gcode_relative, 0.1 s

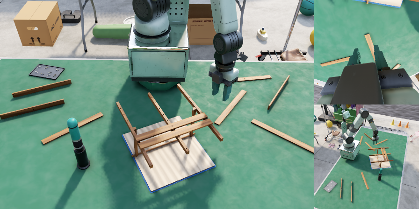R 302 240 165, 4 3 -100, -71 -70 -5, 38. Camera 1165 22 910, -73 -2 -68, -2 100 0

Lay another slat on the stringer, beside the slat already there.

G91 G1 X-13.1 Y11.4 Z-14.6 A-0.3 B0.3 C1.4 S38.3
